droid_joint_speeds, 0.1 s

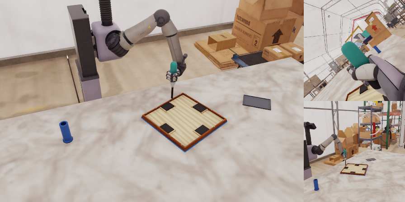R joints 131 16 -20 113 102 98 72, 281 -484 186, -3 -99 12, -99 4 10, 0, tips 30 50 89, 16 28 64, 4 26 63, -7 23 59. Torso joints 643. Base. Camera -233 -1495 914, 28 74 -61, 94 -35 0

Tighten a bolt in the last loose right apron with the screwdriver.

[-0.01, 0.01, -0.01, -0.01, -0.01, -0.01, 0.00, 1.00, 0.000, 0.000, 0.000, 0.000, 0.000, 0.000, 0.000, 0.000, 0.000, 0.000, 0.000, 0.000, 0.000, 0.000, 0.000, 0.00]
